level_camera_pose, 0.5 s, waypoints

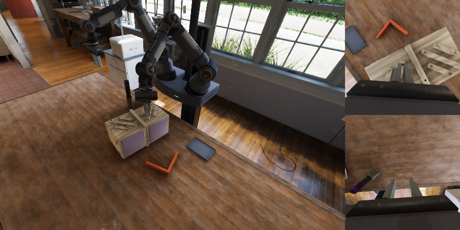R -473 434 993, 0 100 0, -76 0 65, 36. L -108 530 621, 5 93 -36, -99 0 -14, 6. Base. Camera 725, 3 65 76, 100 -5 0
R382608498500600500424500565036 L473633405505593464401500486006 B500500500

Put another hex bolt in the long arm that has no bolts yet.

R382609498 L473634405505593464401500486000
